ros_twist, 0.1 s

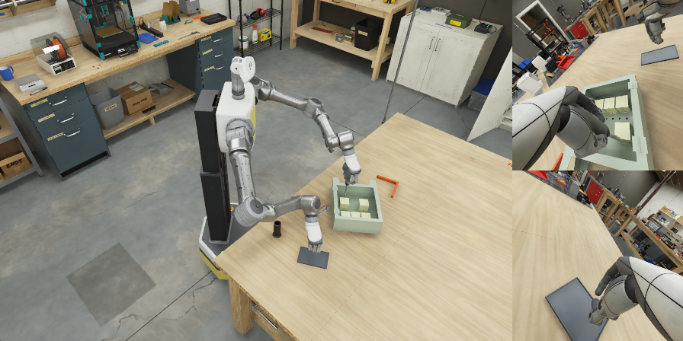R 468 -533 83, 0 0 -100, 17 -98 0, 0, tips 18 39 122, 19 63 124, 7 47 80, -11 44 71. L 648 -154 190, -2 7 -100, -51 86 7, 21, tips 16 -31 133, 27 -67 134, 7 -70 134, -11 -46 60. Base. Camera 288 -1589 1554, -7 73 -68, 100 8 -1

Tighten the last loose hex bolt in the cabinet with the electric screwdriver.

right_twist: {linear: {x: 0.000, y: 0.000, z: 0.000}, angular: {x: 0.00, y: 0.00, z: 0.00}}
right_gripper: {position: 0.000}
right_thumb: {thumb_x: 0.000, thumb_y: 0.000, thumb_z: 0.000}
right_index: {index_x: 0.000, index_y: 0.000, index_z: 0.000}
right_middle: {middle_x: 0.000, middle_y: 0.000, middle_z: 0.000}
right_ring: {ring_x: 0.000, ring_y: 0.000, ring_z: 0.000}
left_twist: {linear: {x: -0.003, y: -0.119, z: 0.026}, angular: {x: 0.00, y: 0.00, z: 0.00}}
left_gripper: {position: 0.006}
left_thumb: {thumb_x: 0.000, thumb_y: 0.000, thumb_z: 0.000}
left_index: {index_x: 0.000, index_y: 0.000, index_z: 0.000}
left_middle: {middle_x: 0.000, middle_y: 0.000, middle_z: 0.000}
left_ring: {ring_x: 0.000, ring_y: 0.000, ring_z: 0.000}
cmd_vel: {linear: {x: 0.000, y: 0.000}, angular: {z: 0.00}}
